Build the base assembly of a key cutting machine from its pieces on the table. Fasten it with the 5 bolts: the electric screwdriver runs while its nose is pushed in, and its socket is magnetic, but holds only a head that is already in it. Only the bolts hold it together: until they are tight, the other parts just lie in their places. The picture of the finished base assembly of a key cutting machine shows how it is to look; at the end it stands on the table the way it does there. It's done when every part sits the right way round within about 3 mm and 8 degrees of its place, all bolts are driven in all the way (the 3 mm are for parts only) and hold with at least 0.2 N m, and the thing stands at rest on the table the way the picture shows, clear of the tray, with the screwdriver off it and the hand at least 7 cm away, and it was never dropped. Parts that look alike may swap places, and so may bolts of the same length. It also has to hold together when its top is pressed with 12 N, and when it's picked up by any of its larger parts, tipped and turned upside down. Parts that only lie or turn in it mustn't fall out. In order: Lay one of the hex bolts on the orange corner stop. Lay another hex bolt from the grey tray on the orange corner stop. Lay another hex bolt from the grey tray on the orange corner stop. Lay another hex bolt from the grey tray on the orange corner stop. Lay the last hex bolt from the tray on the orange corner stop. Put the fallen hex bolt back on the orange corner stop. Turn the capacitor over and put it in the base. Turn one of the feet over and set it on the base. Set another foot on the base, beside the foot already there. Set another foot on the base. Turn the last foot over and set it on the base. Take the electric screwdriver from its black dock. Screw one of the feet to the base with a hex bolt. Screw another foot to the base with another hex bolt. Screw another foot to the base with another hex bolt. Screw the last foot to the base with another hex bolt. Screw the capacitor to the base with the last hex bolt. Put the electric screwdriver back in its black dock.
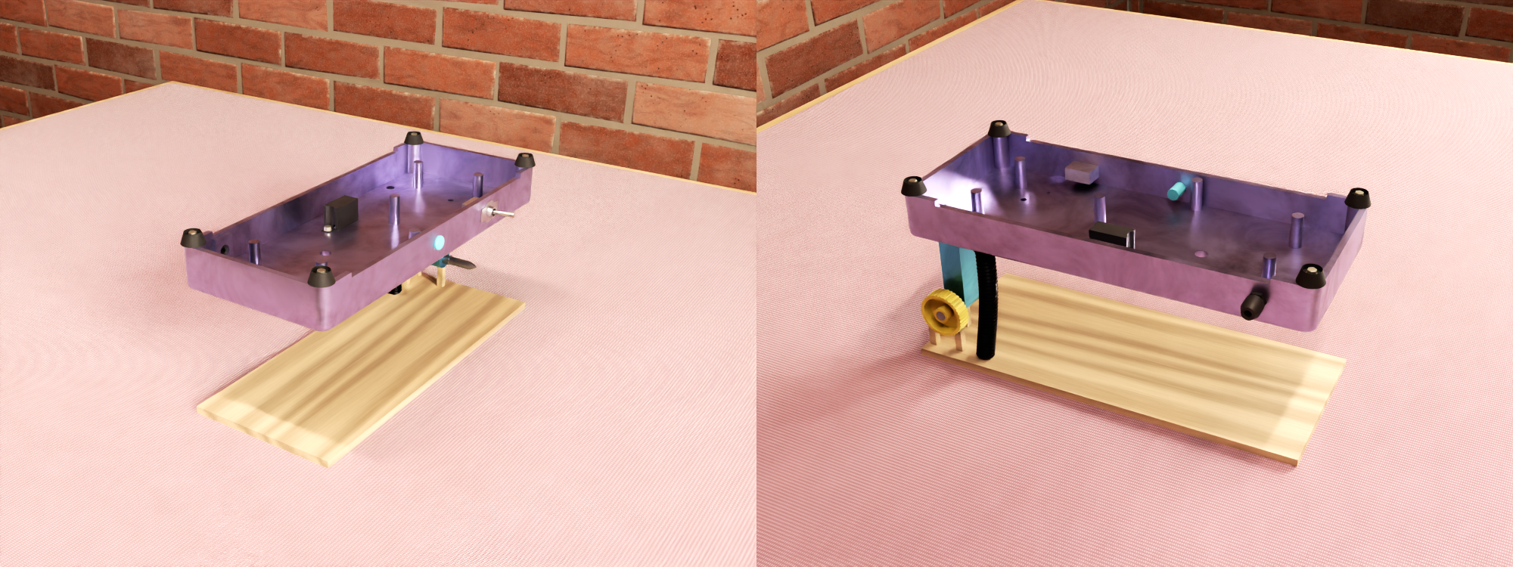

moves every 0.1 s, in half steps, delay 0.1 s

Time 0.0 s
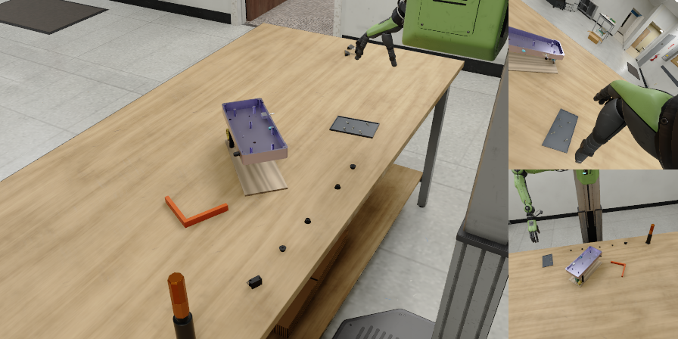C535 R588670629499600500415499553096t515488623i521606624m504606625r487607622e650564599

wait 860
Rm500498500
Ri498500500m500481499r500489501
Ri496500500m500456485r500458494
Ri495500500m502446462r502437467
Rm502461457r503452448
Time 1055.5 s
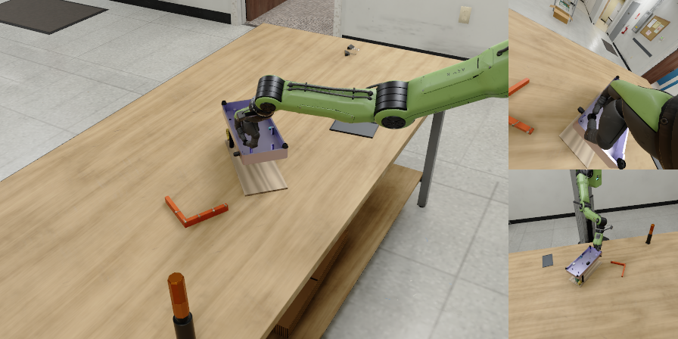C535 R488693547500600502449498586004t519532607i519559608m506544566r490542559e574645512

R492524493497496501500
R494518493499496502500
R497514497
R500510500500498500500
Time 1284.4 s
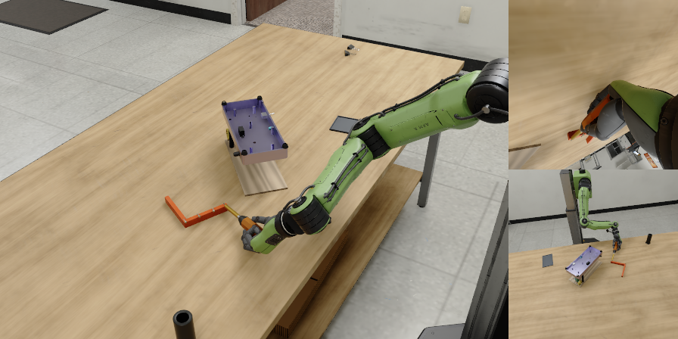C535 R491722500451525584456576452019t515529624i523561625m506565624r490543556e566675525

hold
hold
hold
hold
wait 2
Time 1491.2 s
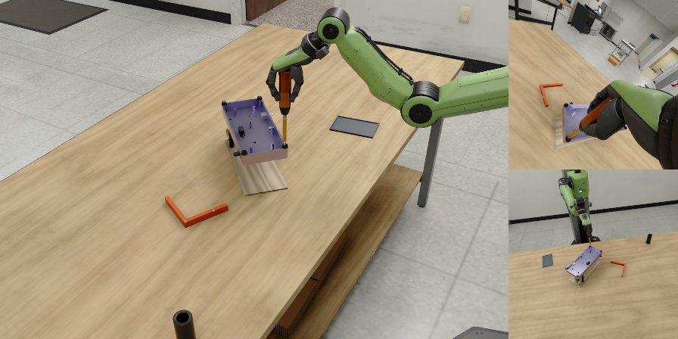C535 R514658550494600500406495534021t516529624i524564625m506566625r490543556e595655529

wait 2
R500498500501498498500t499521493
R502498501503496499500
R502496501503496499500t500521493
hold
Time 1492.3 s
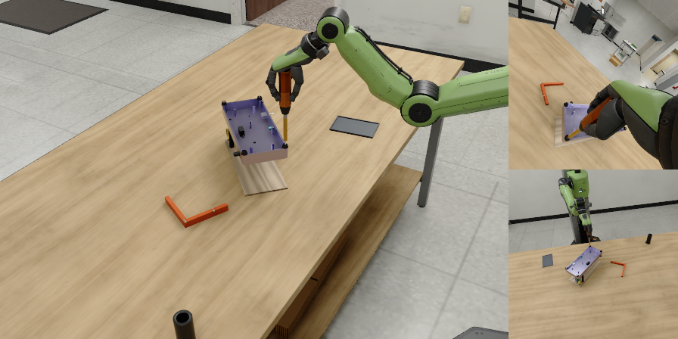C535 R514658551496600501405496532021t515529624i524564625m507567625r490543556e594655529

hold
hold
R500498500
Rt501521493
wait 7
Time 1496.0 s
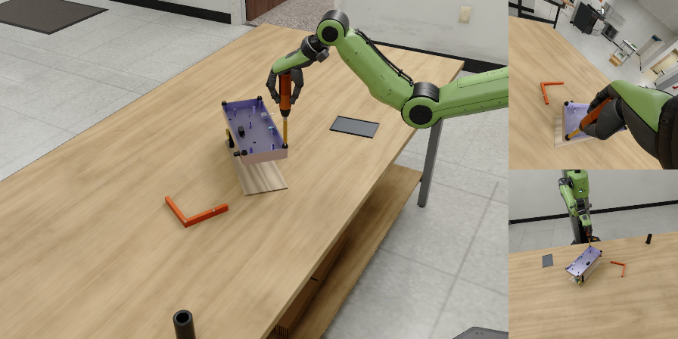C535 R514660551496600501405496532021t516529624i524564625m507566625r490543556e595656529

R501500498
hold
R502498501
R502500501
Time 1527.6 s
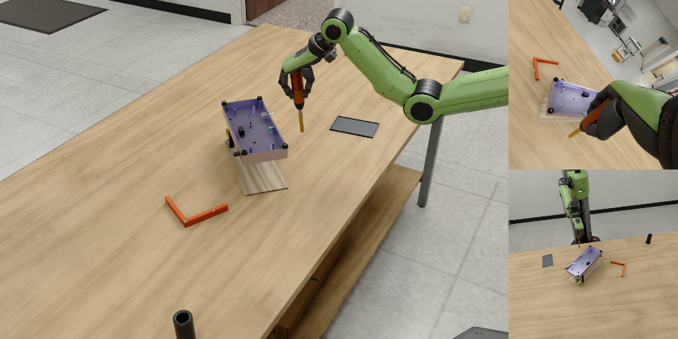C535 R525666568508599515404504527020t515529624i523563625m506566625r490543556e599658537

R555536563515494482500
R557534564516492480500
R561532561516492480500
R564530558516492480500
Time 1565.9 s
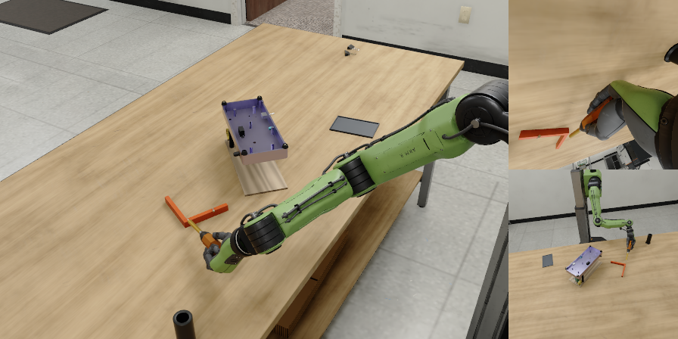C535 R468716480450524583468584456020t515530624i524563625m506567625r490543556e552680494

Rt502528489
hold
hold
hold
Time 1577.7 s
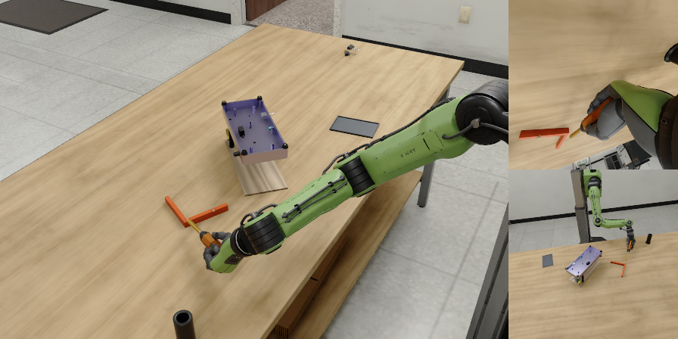C535 R468716480450524583468584456020t514530624i523562625m506567625r490543556e552680494

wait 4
Rt503528489
hold
hold
hold
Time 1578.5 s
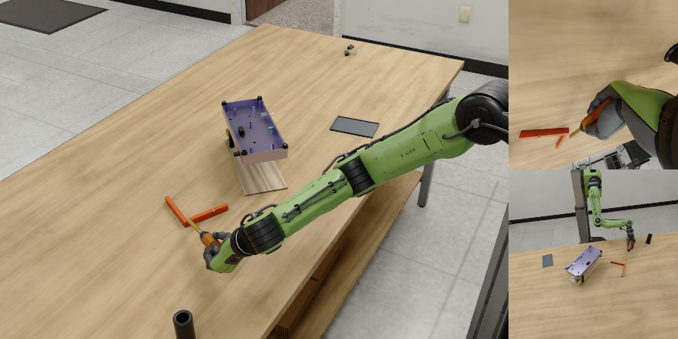C535 R468716480450524583468584456020t515530624i524563625m506567625r490543556e552680494

hold
hold
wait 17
Rt503528489
hold
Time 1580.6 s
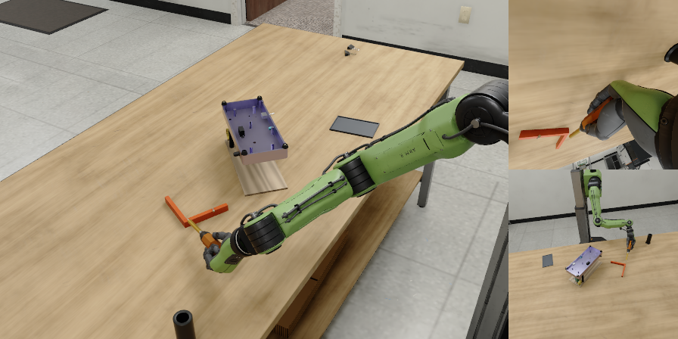C535 R468716480450524583468584456020t515530624i524563625m506567625r490543556e552680494

hold
hold
Rm499482492
Rt501528489
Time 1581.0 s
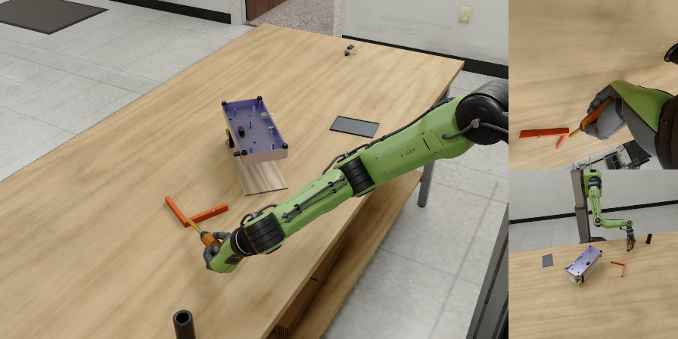C535 R468716480450524583468584456020t516530624i524563625m506566625r490543556e552680494

hold
hold
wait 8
Rt500528489
hold
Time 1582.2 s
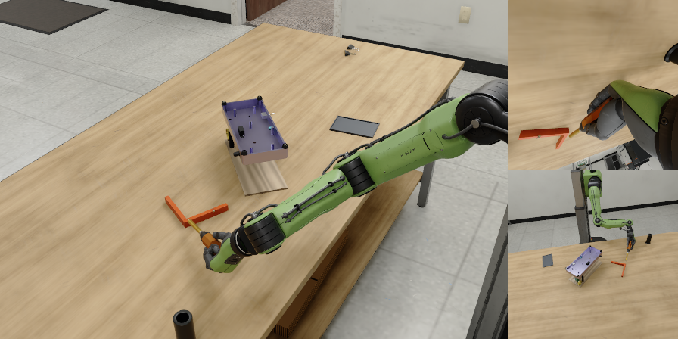C535 R468716480450524583468584456020t516530624i523563625m505566625r490543556e552680494

hold
hold
hold
hold
Ri498488496
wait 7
Rm500482492
hold
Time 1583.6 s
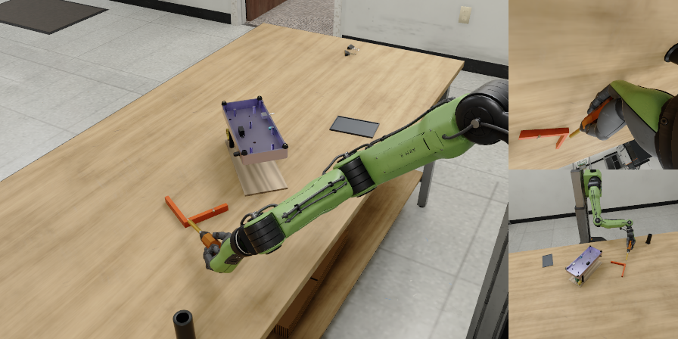C535 R468716480450524583468584456020t515530624i523563625m505567625r490543556e552680494

hold
hold
hold
hold
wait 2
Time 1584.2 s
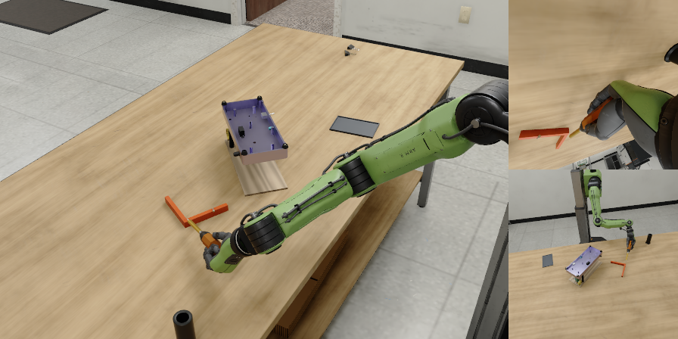C535 R468716480450524583468584456020t515530624i523563625m506567625r490543556e552680494

hold
hold
hold
hold
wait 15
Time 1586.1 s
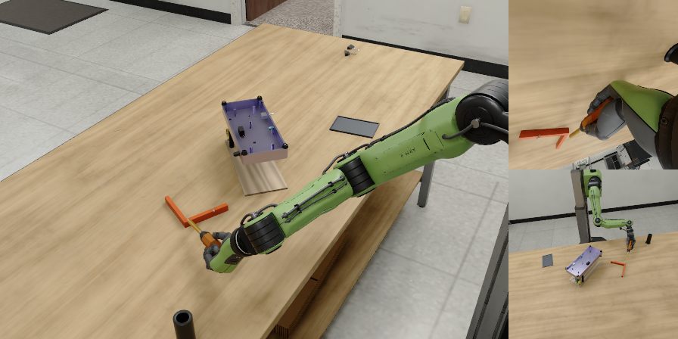C535 R468716480450524583468584456020t515530624i523563625m506567625r490543556e552680494

hold
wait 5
R501486498502502501500
R499466497502504501500
R497448497504508501500
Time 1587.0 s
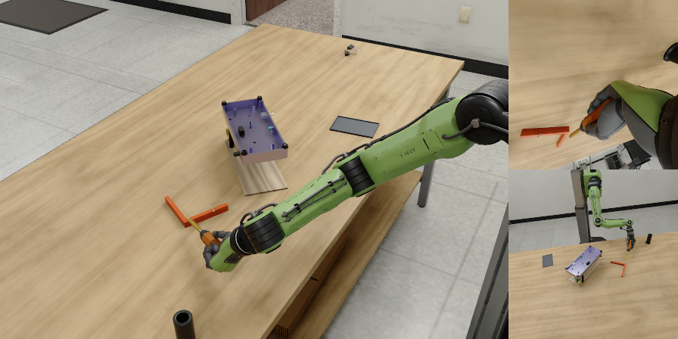C535 R468714479451524584467584457020t515530624i523563625m506567625r490543556e552680494

R496438494504510501500
R494426493504510501500
R494414498504512501500
R496414500504512501500
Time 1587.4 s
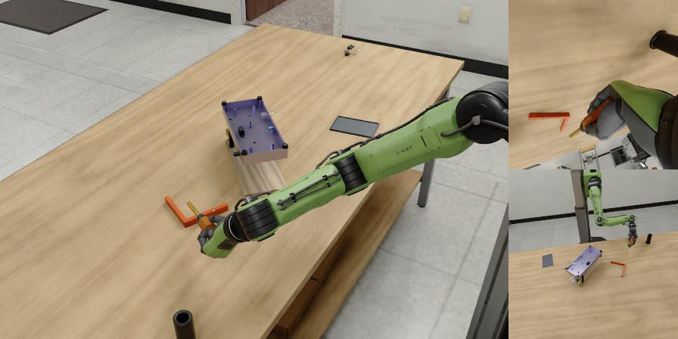C535 R467700478457521588464585462020t515530624i523563625m506567625r490543556e547677492

R497420501504510501500
R501428503502510501500
R506438502502510501500
R507450503500508500500
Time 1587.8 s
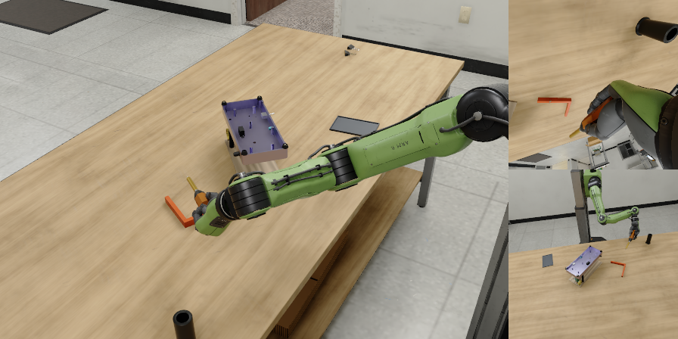C535 R467683479464519591461586466020t515530624i523563625m506567625r490543556e541672489

R507460505501506498500
R505474504
R504488501500502500500
R502496501
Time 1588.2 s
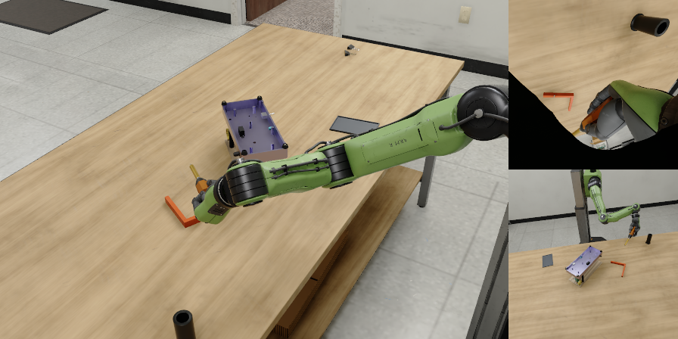C535 R468676479468519593460586468020t515530624i523563625m506567625r490543556e538669488

hold
hold
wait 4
R501498503502500501500 B500500496
R503498510502502501500 B500500488
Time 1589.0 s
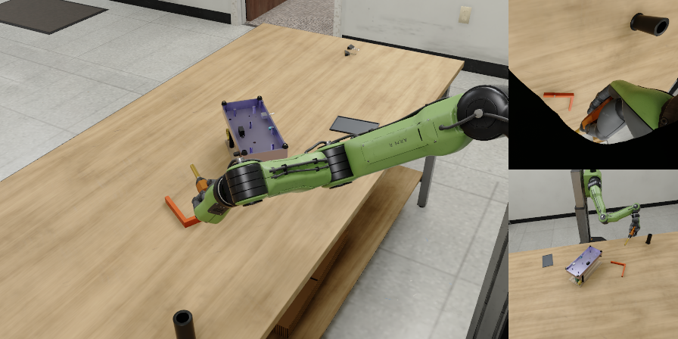C535 R468676479468519593460586468020t515530624i523563625m506567625r490543556e538669488

R502498522504508501500 B500500477
R505500532506510502500 B500500468
R506502536506510502500 B500500460
R505500534506512500500 B500500452
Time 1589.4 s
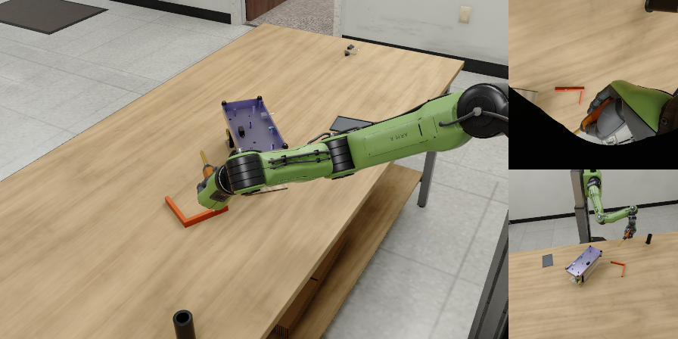C535 R471676494478516596456586475020t515530624i523563625m506567625r490543556e542667497

R506500530504512500500 B500500445
R508500529504510500500 B501500438
R509500527506508500500 B501500433
R509500522504508500500 B501500427
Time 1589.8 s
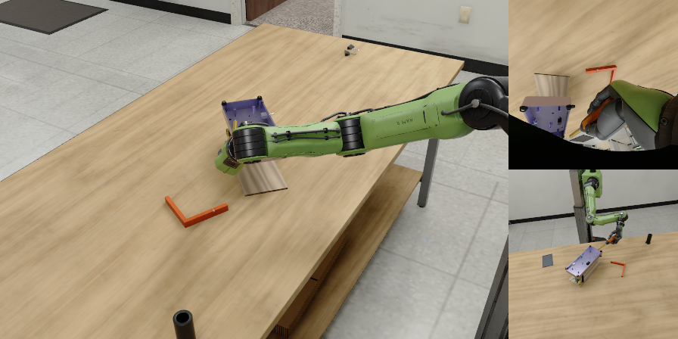C535 R485677529502513599452587490020t515530624i523563625m506567625r490543556e553665516

R508500518504506501500 B500500424
R508500514504506501500 B500500421
R508498512503504499500 B501500420
B501500421
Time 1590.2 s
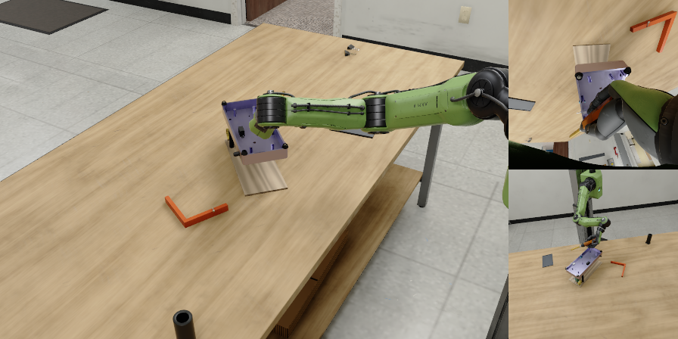C535 R512677568530510595452587506020t515530624i523562625m506567625r490543556e574664537

R502498501 B501500421
R501498498 B501500423
R500498496 B501500425
R495498492499498502500 B501500430
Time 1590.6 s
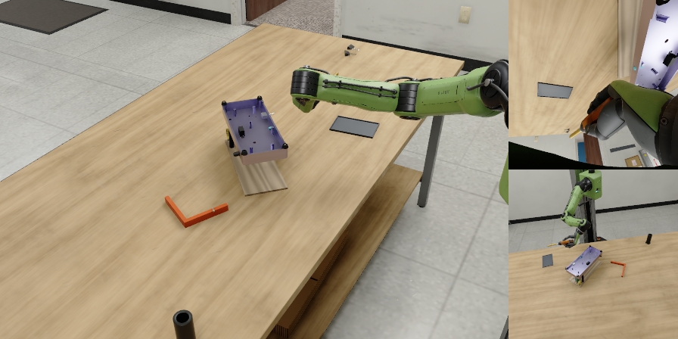C535 R546677597553509584456588519019t515530624i523562625m506567625r490543556e599664552

R490496488499496502500 B501500435
R486494486499494502500 B500500441
R484494486497494501500 B500501448
R482496485497492503500 B501501456
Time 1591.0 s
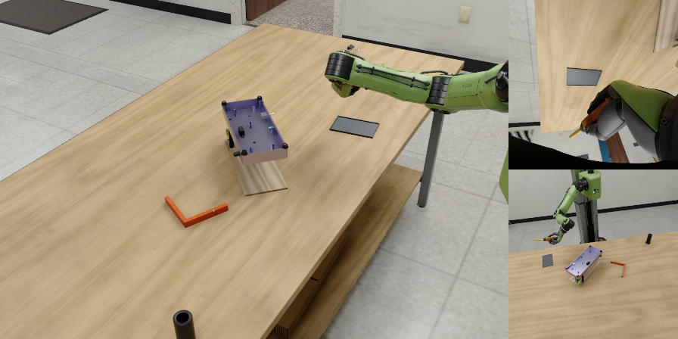C535 R577677613567511574458587525019t515530624i523562625m506567625r490543556e621665559

R477496483497490503500 B501501464
R472496483497490503500 B501501472
R472496483496490505500 B500501482
R468496482498490506500 B500501491
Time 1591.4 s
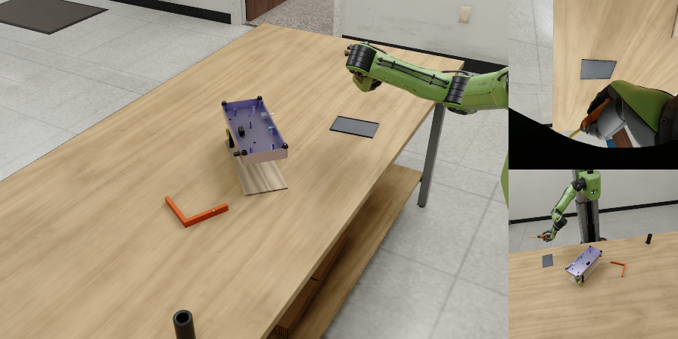C535 R591677617570514570458587525019t515530624i523562625m506567625r490543556e632666560

R468496482496488505500
R471494485497490503500
R483496489499494502500i498488495
R493498495499496502500t502528489
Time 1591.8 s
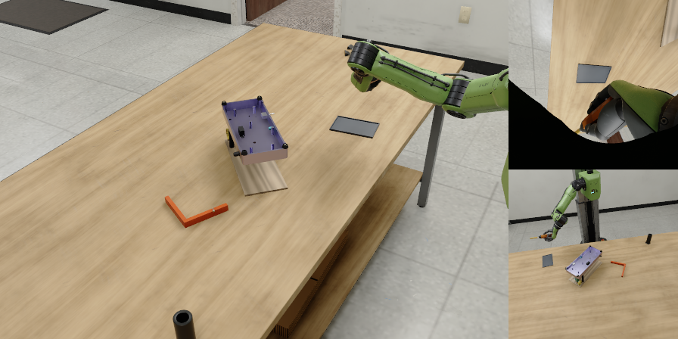C535 R588676615565519574453586519019t515530624i523562625m506567625r490543556e631668559

R499498497
R501498498500500500500i498488496
hold
hold
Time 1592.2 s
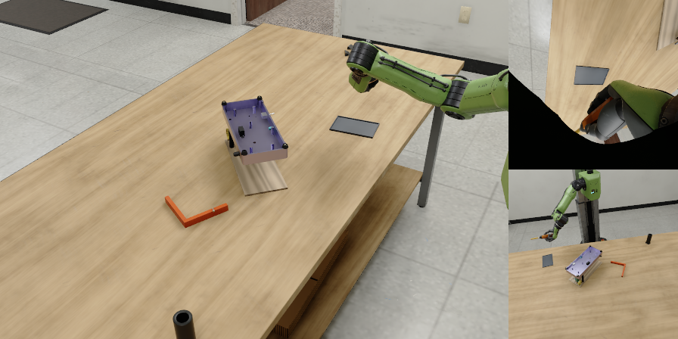C535 R587676614563519575452586518019t515530624i523562625m506567625r490543556e630669558

hold
B500500500
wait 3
R496496499499500502500
R487492495499502508500
R476490491497506514500
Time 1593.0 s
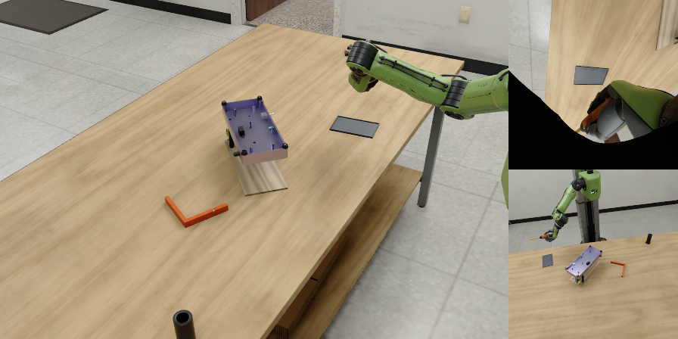C535 R586676614563520575451585518019t515530624i523563625m506567625r490543556e630669558

R462486488497508520500
R451482484495508526500
R442476478493510530500
R437472474493510531500
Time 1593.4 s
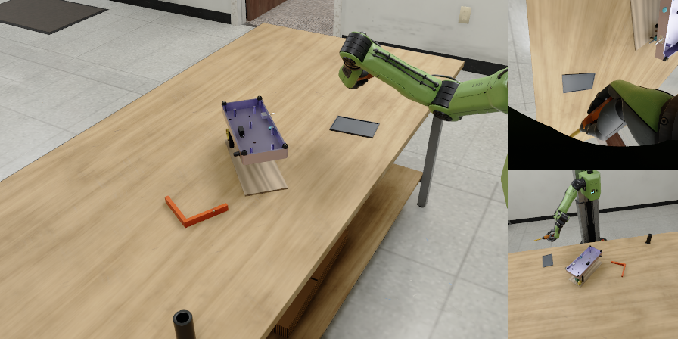C535 R577674611563534570439577519019t515530624i523563625m506567625r490543556e622669557

R435466474491510531500
R431462472490510533500
R430460470490510533500
R427458466490508533500
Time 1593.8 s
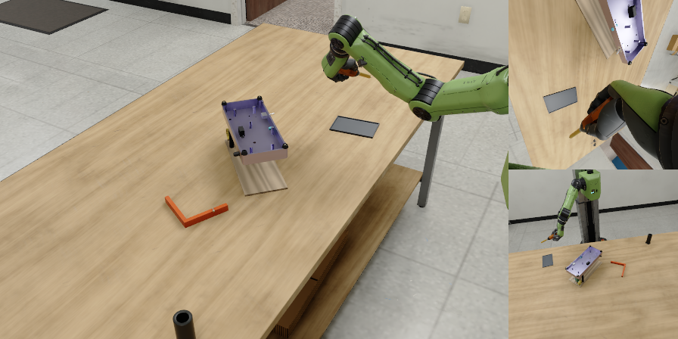C535 R562667605558554562423561519019t515530624i523563625m506567625r490543556e609666554

R425454466490508533500
R427454462488508532500
R428456458489508530500
R425460455489508530500
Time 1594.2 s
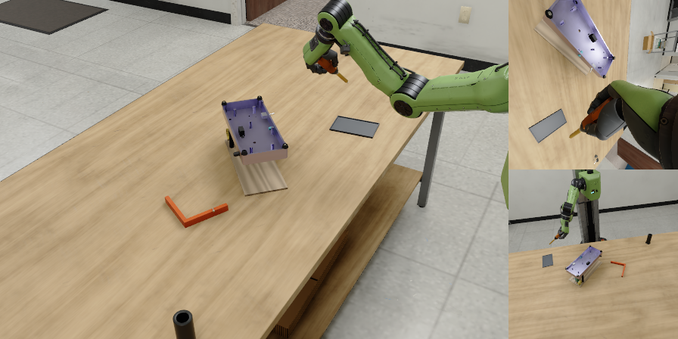C535 R546659597547571553412543520019t515530624i523562625m506567625r490543556e595660549

R425466455488508527500
R425472455488508527500
R425476451488508527500
R427482445486510527500
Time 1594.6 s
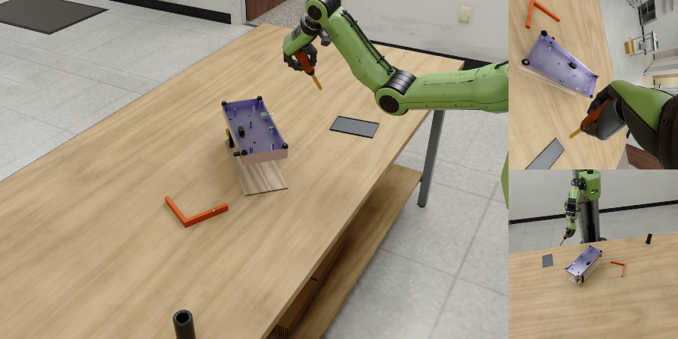C535 R529653587533584542406525522019t515530624i523562625m506566625r490543556e583654543

R429488439485510524500
R429494437483510523500
R432498436483512523500
R435500433483512522500
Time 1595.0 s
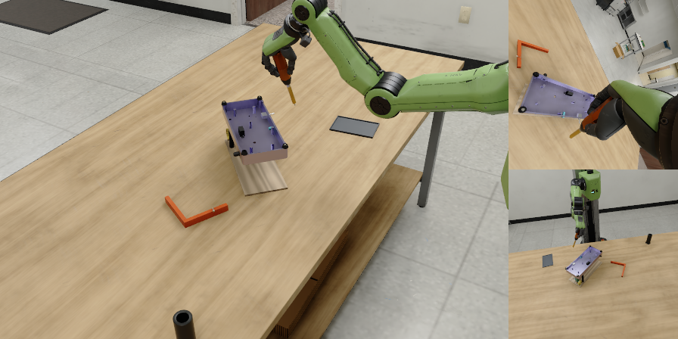C535 R512652573519594529405511528019t515530624i523562625m506566625r490543556e575651535

R437500434482510519500
R437500434482510519500
R443498434482510519500
R448498438484510515500
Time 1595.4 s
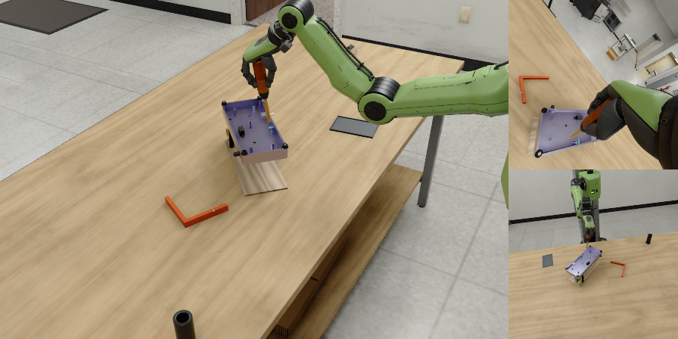C535 R498653558507599514406501535019t515530624i523562625m506566625r490543556e569651527

R456498445484508513500
R464498453486508510500
R472496462488506508500
R481496471493504508500
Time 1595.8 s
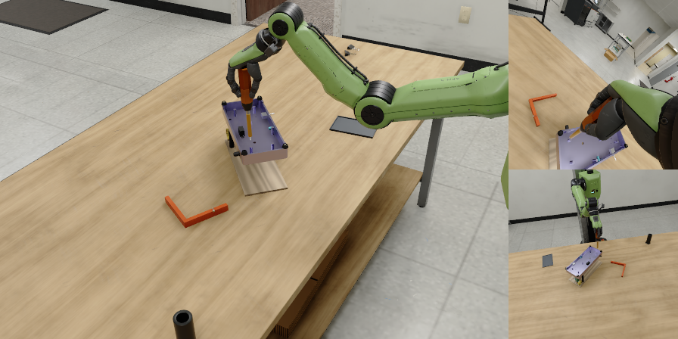C535 R488653546499600503409498541019t515530624i523562625m506566625r490543556e566649520

R491496484
hold
R502496501500500500500
hold
R501498498
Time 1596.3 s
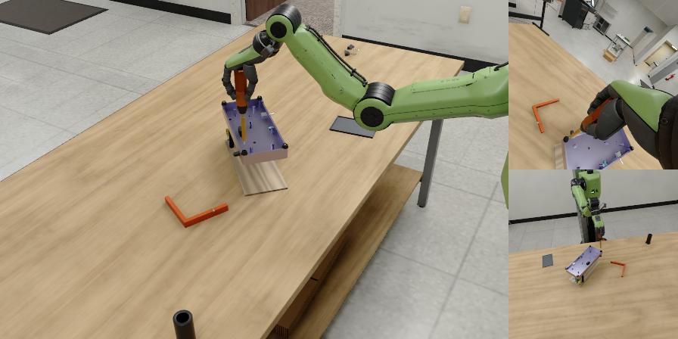C535 R486653544496600500409496542019t515530624i523562625m506566625r490543556e565649518

hold
hold
Ri498489496
hold
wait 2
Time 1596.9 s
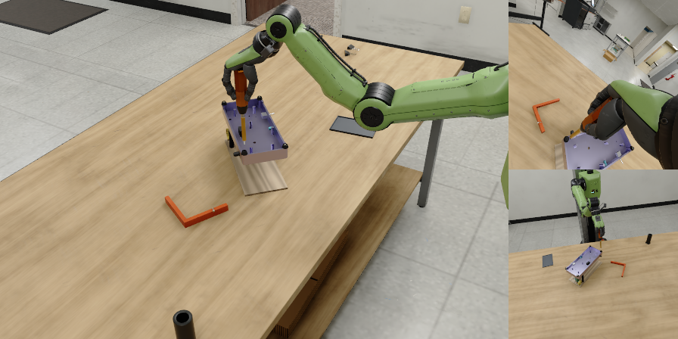C535 R486653543496600500409496542019t515530624i522562625m506566625r490543556e565650518

hold
hold
hold
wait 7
Rt501528489
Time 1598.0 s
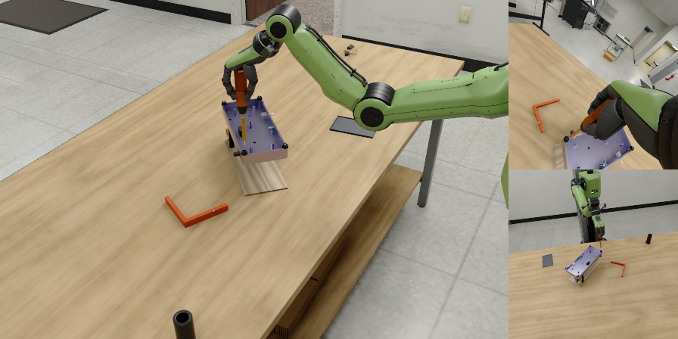C535 R486653543496600500409496542019t515530624i522562625m506566625r490543556e565650518

Rm500482491
hold
hold
Rm499482492
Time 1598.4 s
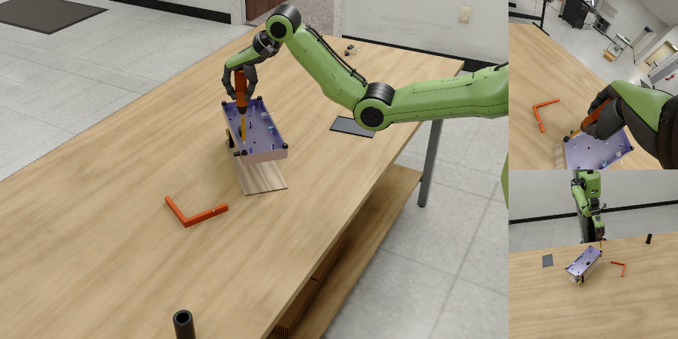C535 R486653543496600500409496542020t514530624i522562624m507566625r490543556e565650518

Rt502529489
Rm498482492
Rt503529489
Ri499490497
